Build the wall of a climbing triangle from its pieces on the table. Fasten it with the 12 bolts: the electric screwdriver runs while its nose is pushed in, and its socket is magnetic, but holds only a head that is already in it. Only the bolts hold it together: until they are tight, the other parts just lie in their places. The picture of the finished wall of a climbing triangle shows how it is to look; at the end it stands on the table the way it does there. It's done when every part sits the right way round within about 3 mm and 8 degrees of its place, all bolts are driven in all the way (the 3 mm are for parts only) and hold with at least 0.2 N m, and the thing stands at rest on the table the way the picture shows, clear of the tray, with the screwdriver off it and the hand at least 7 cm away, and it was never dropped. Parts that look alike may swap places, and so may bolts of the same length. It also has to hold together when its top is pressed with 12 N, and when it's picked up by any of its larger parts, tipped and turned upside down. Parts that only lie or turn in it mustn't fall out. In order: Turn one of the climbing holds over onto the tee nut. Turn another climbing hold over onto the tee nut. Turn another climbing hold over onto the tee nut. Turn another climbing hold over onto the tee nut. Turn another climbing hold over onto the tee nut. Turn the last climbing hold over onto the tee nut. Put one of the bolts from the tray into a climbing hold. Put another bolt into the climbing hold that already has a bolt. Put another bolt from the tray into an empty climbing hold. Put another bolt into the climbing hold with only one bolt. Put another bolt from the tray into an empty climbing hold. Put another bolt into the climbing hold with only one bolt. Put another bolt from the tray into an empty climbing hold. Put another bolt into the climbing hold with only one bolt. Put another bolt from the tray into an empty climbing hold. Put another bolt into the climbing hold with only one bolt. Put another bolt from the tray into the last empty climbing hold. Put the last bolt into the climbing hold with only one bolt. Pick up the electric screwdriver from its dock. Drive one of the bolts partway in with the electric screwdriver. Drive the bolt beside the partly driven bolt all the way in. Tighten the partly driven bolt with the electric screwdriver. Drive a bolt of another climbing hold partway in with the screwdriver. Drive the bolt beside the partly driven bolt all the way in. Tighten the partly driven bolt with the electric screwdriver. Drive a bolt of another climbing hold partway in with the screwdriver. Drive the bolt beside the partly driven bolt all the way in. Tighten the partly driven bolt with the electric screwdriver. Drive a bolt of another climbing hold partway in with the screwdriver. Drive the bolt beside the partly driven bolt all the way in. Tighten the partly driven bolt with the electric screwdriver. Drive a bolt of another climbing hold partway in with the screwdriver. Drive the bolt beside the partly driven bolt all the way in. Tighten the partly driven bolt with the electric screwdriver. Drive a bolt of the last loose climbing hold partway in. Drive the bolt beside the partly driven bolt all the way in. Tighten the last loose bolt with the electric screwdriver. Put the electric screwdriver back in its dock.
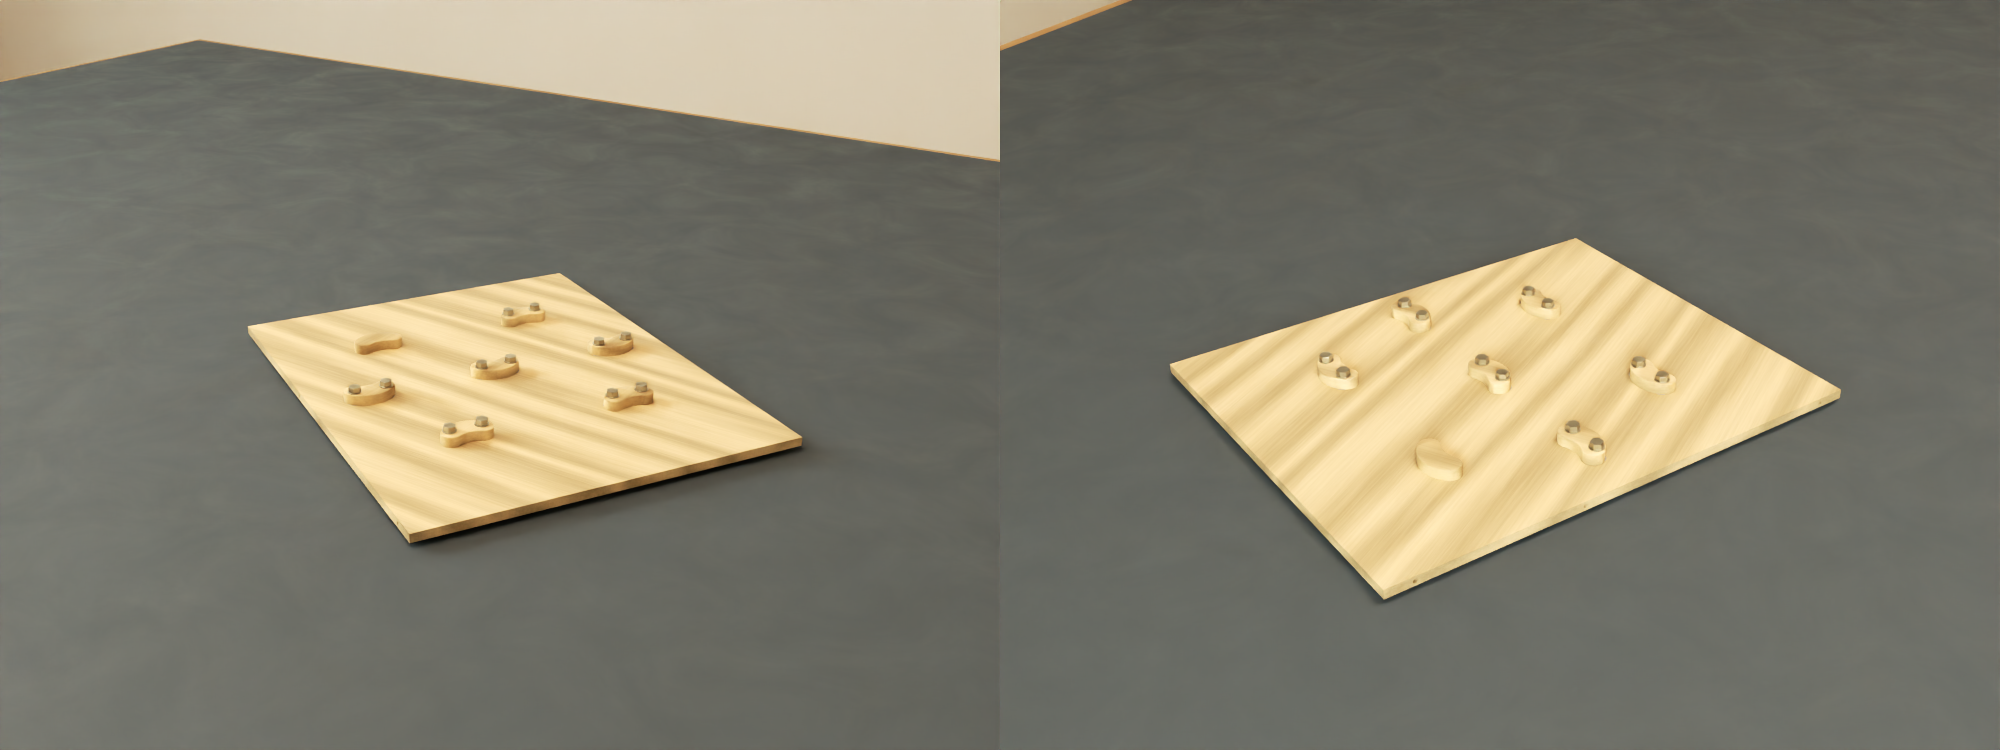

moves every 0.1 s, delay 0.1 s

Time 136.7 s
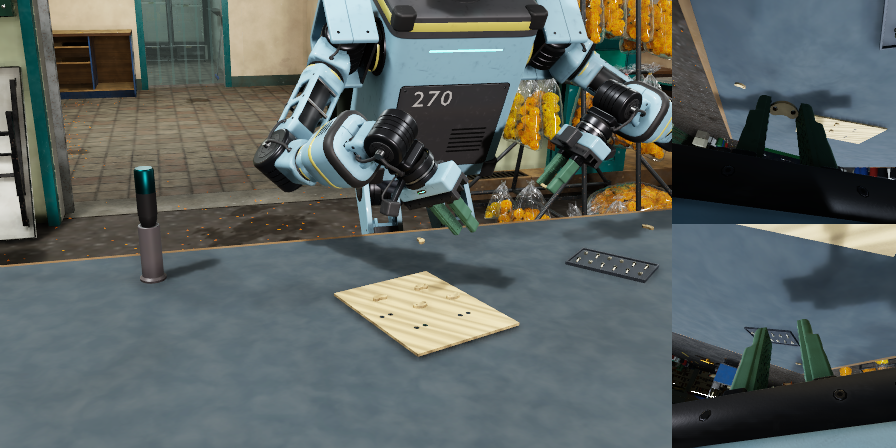C519 R561596537571569517440546565026e477585586 L604594585429569484533512406025e691580649

R530465531496492467500 L477468465505492533500
R528465530495493467500 L479467464505493533500
R526466528495495468500 L481469466505495531500
R524469525495497471500 L483473471505496528500
R521476521496498477500 L487479477505498522500
